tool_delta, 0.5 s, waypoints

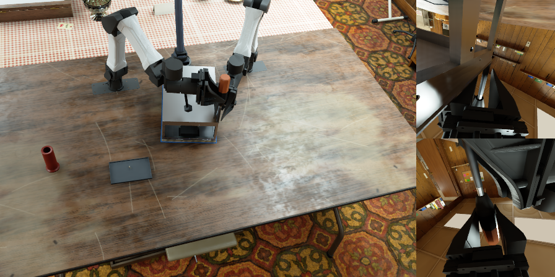R 144 1064 1045, 100 0 -1, 1 2 100, 36. L 145 1169 1046, -33 11 -94, 94 0 -34, 25. Camera 2071, 7 78 63, 100 -9 0

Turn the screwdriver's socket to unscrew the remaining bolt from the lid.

R500500500500500500490 L499498500504500500492
